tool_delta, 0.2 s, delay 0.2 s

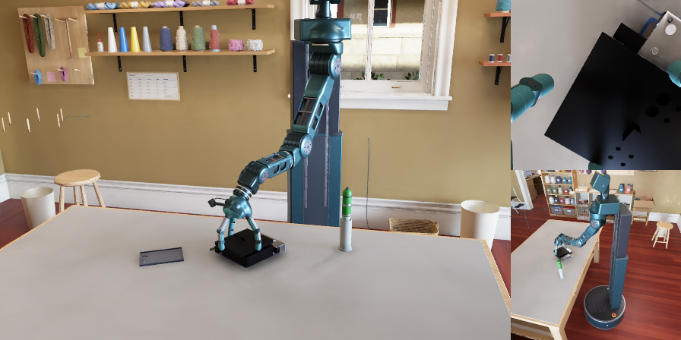R -86 710 1441, -12 99 -11, 72 16 67, 127, tips 0 -54 156, 70 40 152, -69 40 152. Base. Camera 1548, -1 30 95, 100 3 0

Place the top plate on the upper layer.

R500500501499501502485t500500500i467481504m533482504 B500500500
